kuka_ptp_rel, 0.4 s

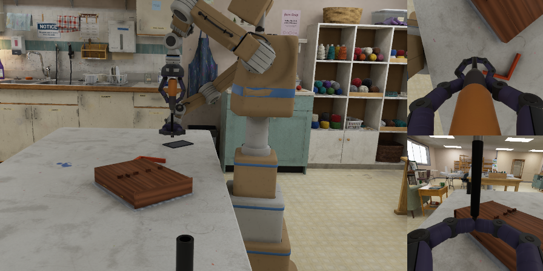R joints 48 9 -74 51 -37 51 112, 363 87 166, -18 98 0, 98 18 0, 0, tips 0 -7 130, 0 6 131. L joints 126 5 -111 100 -66 31 15, 362 86 310, 1 -2 -100, 99 17 1, 23, tips 0 19 145, 0 -21 145. Torso joints 544. Base. Camera 61 1543 506, 11 -97 -23, -99 -12 3

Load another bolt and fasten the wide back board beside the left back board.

R: PTP_REL {A1 0.33, A2 -2.21, A3 -2.86, A4 -5.81, A5 1.28, A6 3.91, A7 -1.20}
R: GRIP(0.1)
L: GRIP(7.9)
